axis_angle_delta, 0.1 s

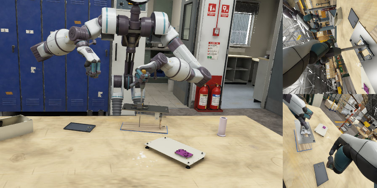R 600 -301 273, 0 0 -100, 87 50 0, 0, tips 24 46 133, 27 71 136, 9 54 92. L 675 -17 269, 92 1 -40, -7 99 -12, 0, tips 85 -118 98, 31 -42 84, 7 -44 73. Base. Camera 1966 -312 532, -95 20 -24, 19 98 6

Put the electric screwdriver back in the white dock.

right position: 0.0 0.0 0.0; thumb: 0.0 0.0 0.0; index: 0.0 0.0 0.0; middle: 0.0 0.0 0.0
left position: 0.0 0.0 0.0; rotation: -0.48 0.84 0.25 0.1; thumb: -0.2 0.0 0.1; index: 0.1 -0.2 -0.5; middle: 0.1 -0.4 -0.4
base: 0.0 0.0 0.0
